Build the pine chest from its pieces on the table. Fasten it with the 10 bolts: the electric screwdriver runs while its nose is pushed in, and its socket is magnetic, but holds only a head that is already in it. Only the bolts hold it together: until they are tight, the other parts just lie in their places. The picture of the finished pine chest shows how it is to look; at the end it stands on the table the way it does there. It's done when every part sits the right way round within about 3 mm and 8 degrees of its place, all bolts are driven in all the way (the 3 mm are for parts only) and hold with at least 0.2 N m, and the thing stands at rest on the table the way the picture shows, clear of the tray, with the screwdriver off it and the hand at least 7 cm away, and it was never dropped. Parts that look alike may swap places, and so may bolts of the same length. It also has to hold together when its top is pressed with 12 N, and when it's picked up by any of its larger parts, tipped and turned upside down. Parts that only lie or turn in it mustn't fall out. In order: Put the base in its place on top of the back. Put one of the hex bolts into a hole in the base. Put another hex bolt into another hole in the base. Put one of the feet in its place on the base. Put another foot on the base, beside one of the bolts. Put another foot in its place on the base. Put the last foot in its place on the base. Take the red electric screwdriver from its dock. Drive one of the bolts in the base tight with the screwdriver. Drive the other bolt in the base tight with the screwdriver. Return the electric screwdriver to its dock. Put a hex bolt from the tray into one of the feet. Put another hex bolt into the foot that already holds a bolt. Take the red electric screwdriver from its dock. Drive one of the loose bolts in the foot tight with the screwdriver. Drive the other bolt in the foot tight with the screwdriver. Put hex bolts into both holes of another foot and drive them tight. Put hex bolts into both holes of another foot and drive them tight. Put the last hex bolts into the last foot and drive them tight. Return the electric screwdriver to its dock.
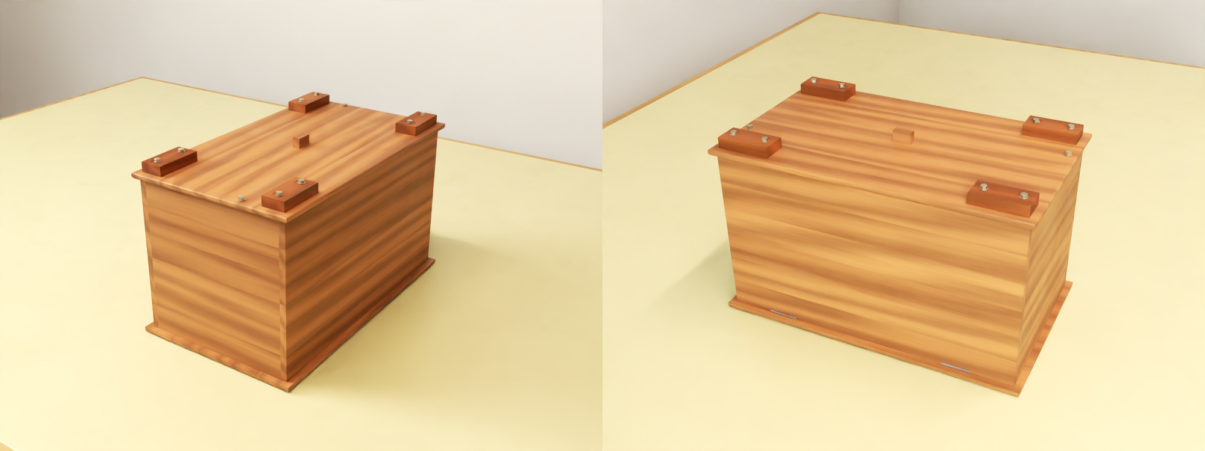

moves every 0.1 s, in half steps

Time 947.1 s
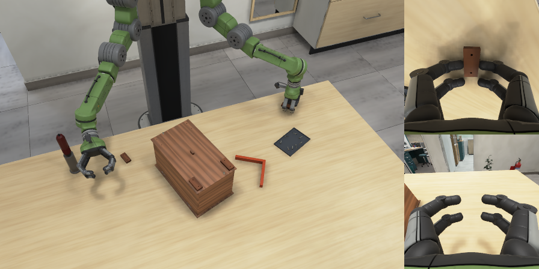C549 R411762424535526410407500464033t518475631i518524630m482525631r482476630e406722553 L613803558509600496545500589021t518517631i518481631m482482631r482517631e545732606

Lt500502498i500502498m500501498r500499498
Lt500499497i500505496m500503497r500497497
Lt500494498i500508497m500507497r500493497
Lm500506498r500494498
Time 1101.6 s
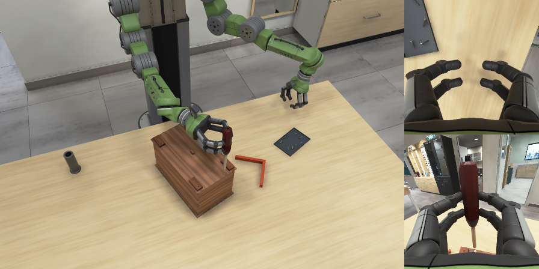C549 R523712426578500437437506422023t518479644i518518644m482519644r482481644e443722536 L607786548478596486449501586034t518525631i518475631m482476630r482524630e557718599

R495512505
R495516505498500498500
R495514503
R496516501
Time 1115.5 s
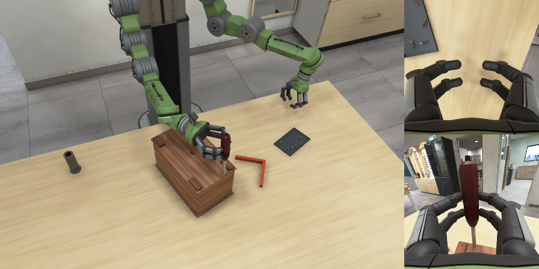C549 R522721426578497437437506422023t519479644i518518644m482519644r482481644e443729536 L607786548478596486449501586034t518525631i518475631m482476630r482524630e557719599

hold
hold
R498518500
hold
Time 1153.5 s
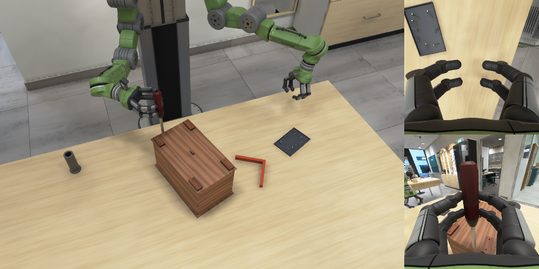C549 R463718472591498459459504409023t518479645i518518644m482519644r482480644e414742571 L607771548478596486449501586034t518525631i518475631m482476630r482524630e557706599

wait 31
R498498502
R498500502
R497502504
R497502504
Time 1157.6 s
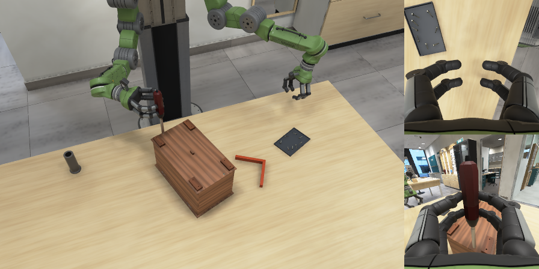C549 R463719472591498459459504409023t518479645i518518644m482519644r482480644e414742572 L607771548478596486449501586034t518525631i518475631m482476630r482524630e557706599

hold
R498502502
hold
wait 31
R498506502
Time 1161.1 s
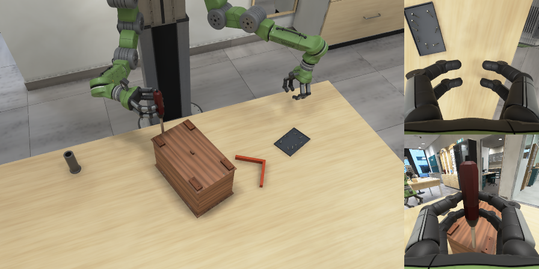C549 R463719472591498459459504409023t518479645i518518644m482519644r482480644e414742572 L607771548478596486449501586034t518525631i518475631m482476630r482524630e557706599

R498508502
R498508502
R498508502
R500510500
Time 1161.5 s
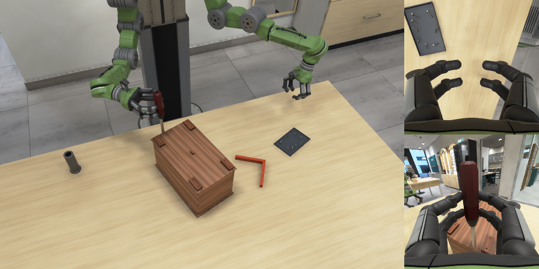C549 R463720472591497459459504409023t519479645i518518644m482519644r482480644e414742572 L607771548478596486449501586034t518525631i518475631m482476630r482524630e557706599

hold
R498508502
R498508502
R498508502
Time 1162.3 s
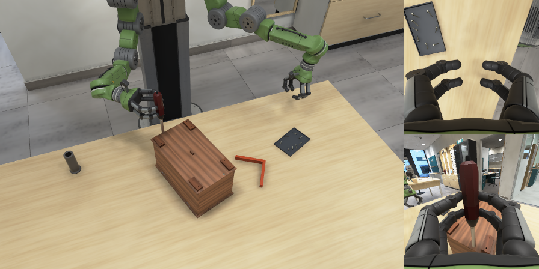C549 R463721472591497459459504409023t519479645i518518644m482519644r482480644e414742572 L607771548478596486449501586034t518525631i518475631m482476630r482524630e557706599

hold
hold
hold
hold
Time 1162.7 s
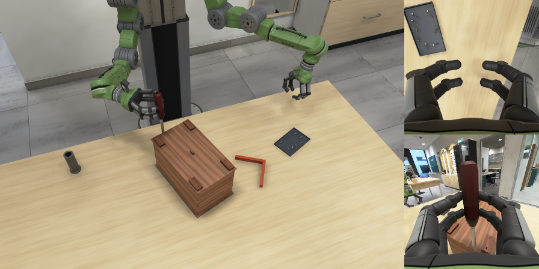C549 R463721472591497459459504409023t519479645i518518644m482519644r482480644e414742572 L607771548478596486449501586034t518525631i518475631m482476630r482524630e557706599

hold
Re501514496
hold
hold
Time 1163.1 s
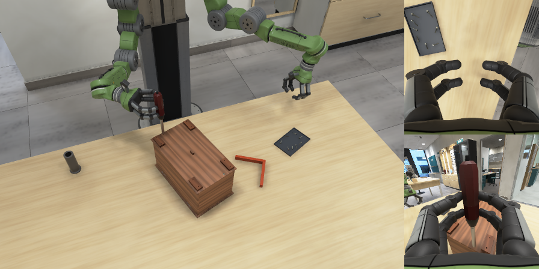C549 R463721472591497459459504409023t519479645i518518644m482519644r482480644e414744572 L607771548478596486449501586034t518525631i518475631m482476630r482524630e557707599

hold
hold
hold
hold
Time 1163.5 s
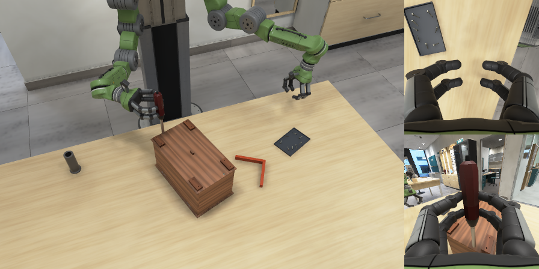C549 R463721472591497459459504409023t519479645i518518644m482519644r482480644e414744572 L607771548478596486449501586034t518525631i518475631m482476630r482524630e557707599

hold
hold
hold
hold
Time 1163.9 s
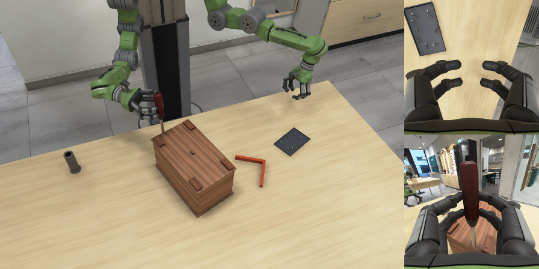C549 R463721472591497459459504409023t519479645i518518644m482519644r482480644e414744572 L607771548478596486449501586034t518525631i518475631m482476630r482524630e557707599

hold
hold
hold
hold
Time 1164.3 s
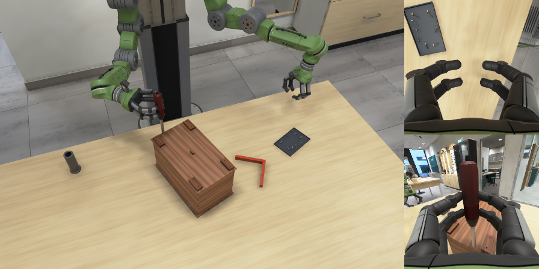C549 R463721472591497459459504409023t519479645i518518644m482519644r482480644e414744572 L607771548478596486449501586034t518525631i518475631m482476630r482524630e557707599

hold
hold
hold
hold
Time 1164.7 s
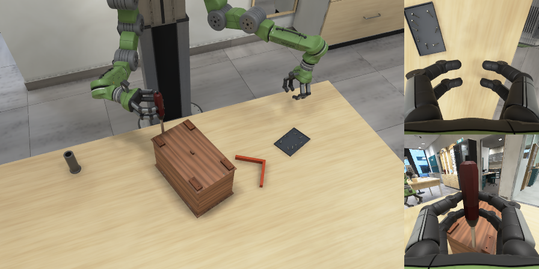C549 R463721472591497459459504409023t519479645i518518644m482519644r482480644e414744572 L607771548478596486449501586034t518525631i518475631m482476630r482524630e557707599

hold
hold
hold
hold
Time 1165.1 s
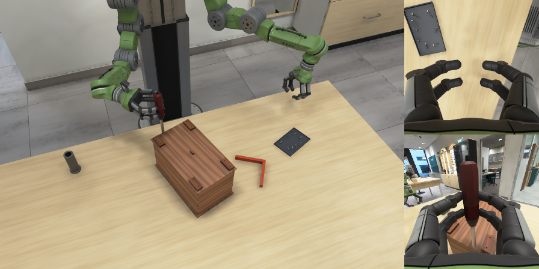C549 R463721472591497459459504409023t519479645i518518644m482519644r482480644e414744572 L607771548478596486449501586034t518525631i518475631m482476630r482524630e557707599

hold
hold
hold
hold
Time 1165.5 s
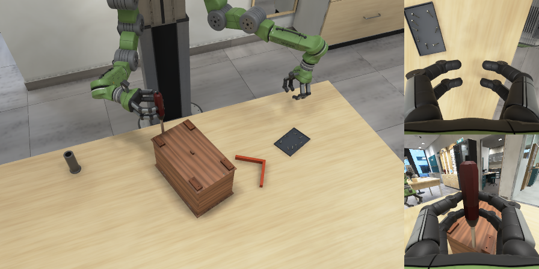C549 R463721472591497459459504409023t519479645i518518644m482519644r482480644e414744572 L607771548478596486449501586034t518525631i518475631m482476630r482524630e557707599

hold
hold
hold
hold
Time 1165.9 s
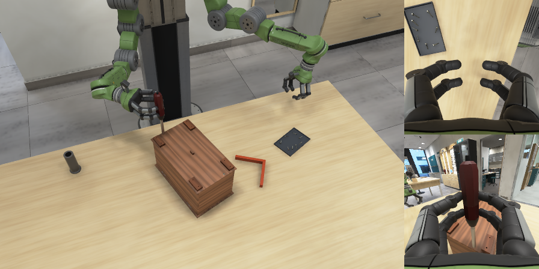C549 R463721472591497459459504409023t519479645i518518644m482519644r482480644e414744572 L607771548478596486449501586034t518525631i518475631m482476630r482524630e557707599

hold
hold
hold
hold
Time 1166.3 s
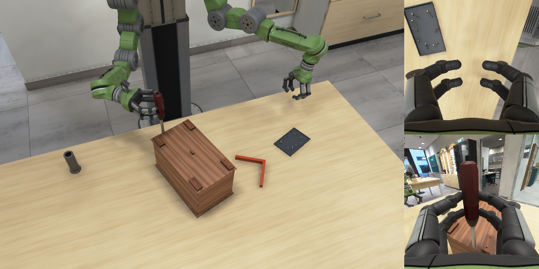C549 R463721472591497459459504409023t519479645i518518644m482519644r482480644e414744572 L607771548478596486449501586034t518525631i518475631m482476630r482524630e557707599

hold
hold
hold
hold
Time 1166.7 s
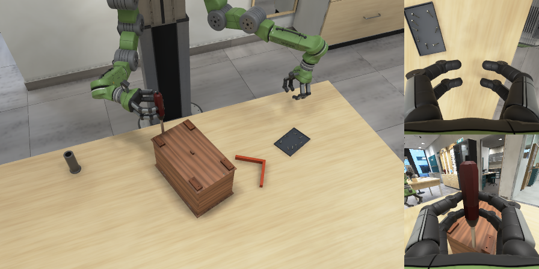C549 R463721472591497459459504409023t519479645i518518644m482519644r482480644e414744572 L607771548478596486449501586034t518525631i518475631m482476630r482524630e557707599

hold
hold
hold
hold
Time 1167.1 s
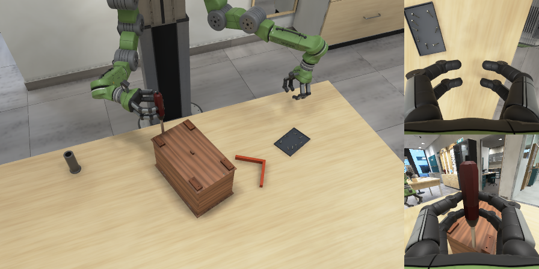C549 R463721472591497459459504409023t519479645i518518644m482519644r482480644e414744572 L607771548478596486449501586034t518525631i518475631m482476630r482524630e557707599

hold
hold
hold
hold
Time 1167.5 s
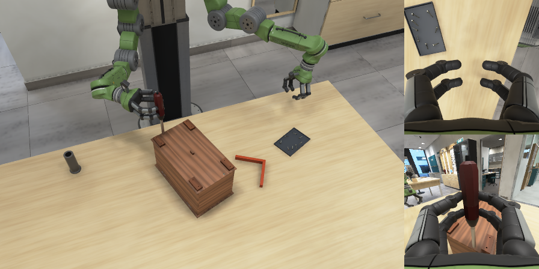C549 R463721472591497459459504409023t519479645i518518644m482519644r482480644e414744572 L607771548478596486449501586034t518525631i518475631m482476630r482524630e557707599

hold
hold
hold
hold
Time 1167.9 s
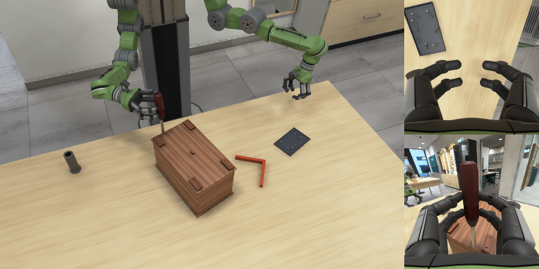C549 R463721472591497459459504409023t519479645i518518644m482519644r482480644e414744572 L607771548478596486449501586034t518525631i518475631m482476630r482524630e557707599

hold
hold
hold
hold
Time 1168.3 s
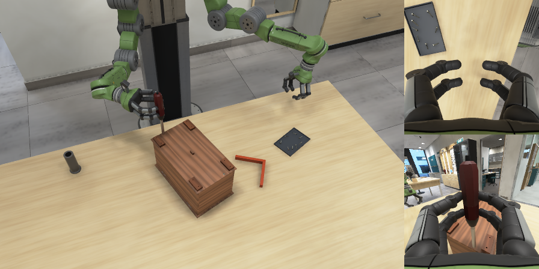C549 R463721472591497459459504409023t519479645i518518644m482519644r482480644e414744572 L607771548478596486449501586034t518525631i518475631m482476630r482524630e557707599

hold
hold
R498506502
R498508502
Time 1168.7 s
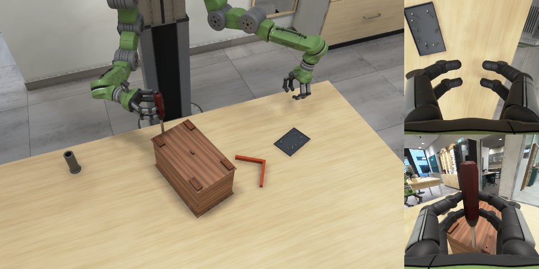C549 R463722472591497459459504409023t519479645i518518644m482519644r482480644e414744572 L607771548478596486449501586034t518525631i518475631m482476630r482524630e557707599

R498510502
hold
R498510500
R498510500
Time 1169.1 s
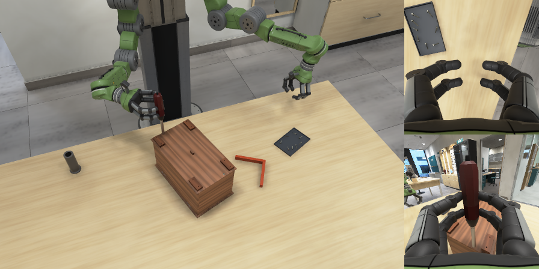C549 R463722472591497459459504409023t519479645i518518644m482519644r482480644e414744572 L607771548478596486449501586034t518525631i518475631m482476630r482524630e557707599

hold
R498510502
hold
R498512502
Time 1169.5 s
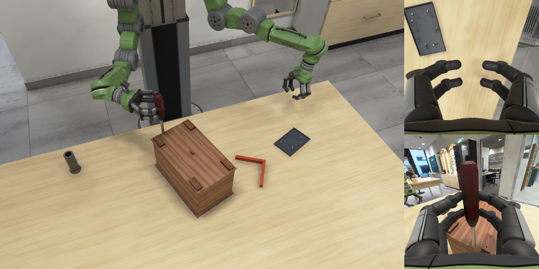C549 R463722472591497459459504409023t519479645i518518644m482519644r482480644e414744572 L607771548478596486449501586034t518525631i518475631m482476630r482524630e557707599

hold
hold
hold
R498512500
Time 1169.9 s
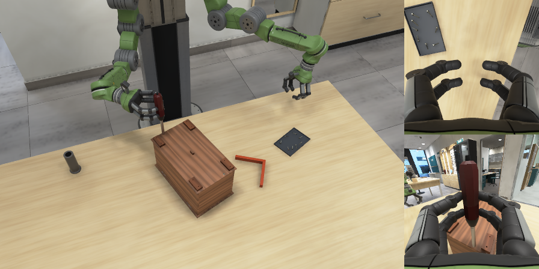C549 R463722472591497459460504409023t519479644i518518644m482519645r482481644e414745572 L607771548478596486449501586034t518525631i518475631m482476630r482524630e557707599

hold
Ri500468483m500468483
Ri500469484m500469484
Ri500470485m500470485
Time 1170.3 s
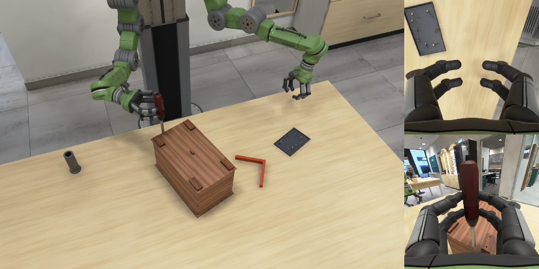C549 R463722472591497460460504409023t519479644i518518644m482519644r482480644e414744572 L607771548478596486449501586034t518525631i518475631m482476630r482524630e557707599

hold
hold
hold
hold
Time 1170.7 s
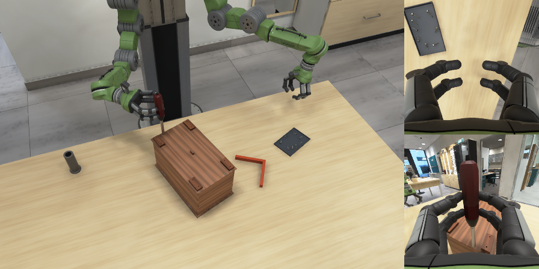C549 R463722472591497459460504409023t519479644i518518644m482519644r482480644e414745572 L607771548478596486449501586034t518525631i518475631m482476630r482524630e557707599

hold
hold
R498514502
hold
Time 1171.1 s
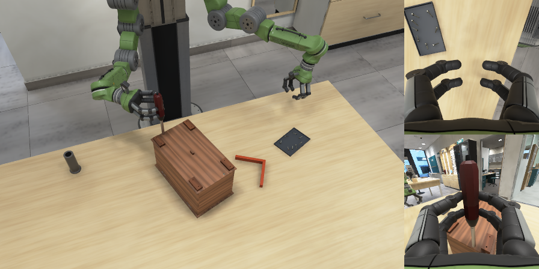C549 R463723472591497459459504409023t519479644i518518644m482519644r482480644e414745572 L607771548478596486449501586034t518525631i518475631m482476630r482524630e557707599

R498512500
R498512500
hold
hold
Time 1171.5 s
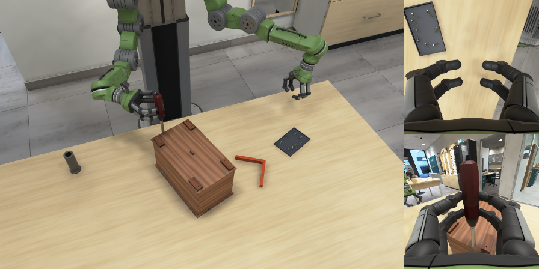C549 R463722472591497459459504409023t519479644i518518644m482519644r482480644e414745572 L607771548478596486449501586034t518525631i518475631m482476630r482524630e557707599

hold
hold
hold
hold
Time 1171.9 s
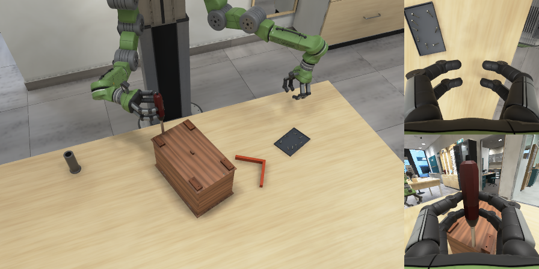C549 R463722472591497459459504409023t519479644i518518644m482519644r482480644e414745572 L607771548478596486449501586034t518525631i518475631m482476630r482524630e557707599

hold
hold
Rr501530486
Rr501530486
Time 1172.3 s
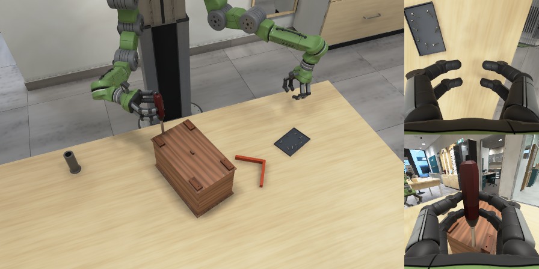C549 R463722472591497459459504409023t519479644i518518644m482519644r482480644e414745572 L607771548478596486449501586034t518525631i518475631m482476630r482524630e557707599

Rr501530486
Rr501530486
Rr501530486
Rr501530486
Rm501470485
Ri501470484m501470485
Ri501470484m501470485e500518498
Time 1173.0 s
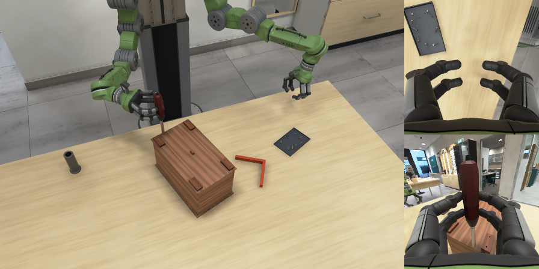C549 R463722472591497459459504409023t519479644i518518644m482519644r482480644e414745572 L607771548478596486449501586034t518525631i518475631m482476630r482524630e557707599

Rr501530486
Ri501470485r501530486
Ri501470485r501530486
Ri501470485r501530486
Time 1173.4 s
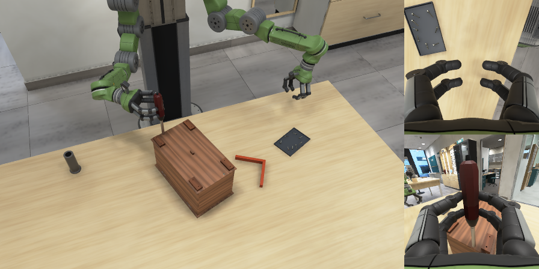C549 R463722472591497459459504409023t519479645i518518644m482519644r482480644e414747571 L607771548478596486449501586034t518525631i518475631m482476630r482524630e557708599

R498510502t500520491i500471485
R498506502
R498500500
R498496500
R498492502
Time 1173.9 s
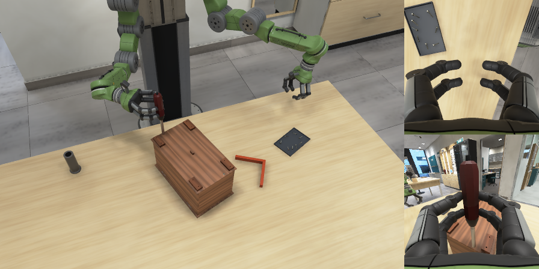C549 R463722472591497459459504409023t519479644i518518644m482519644r482480644e414746571 L607771548478596486449501586034t518525631i518475631m482476630r482524630e557708599

R498490502
R498488502
R497482504
R497482504
